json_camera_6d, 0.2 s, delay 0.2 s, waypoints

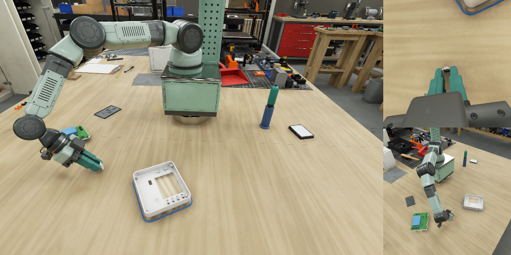R -335 133 694, 61 60 52, 15 56 -82, 13. Camera 534, 2 -82 -57
{"arm": {"position": [-0.335, 0.133, 0.694], "rotation": [0.779, -0.576, -0.247, 0.155, 0.558, -0.815], "gripper": 0.013}}

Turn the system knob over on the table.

{"arm": {"position": [-0.338, 0.132, 0.694], "rotation": [0.848, -0.498, -0.182, 0.155, 0.561, -0.814], "gripper": 0.011}}
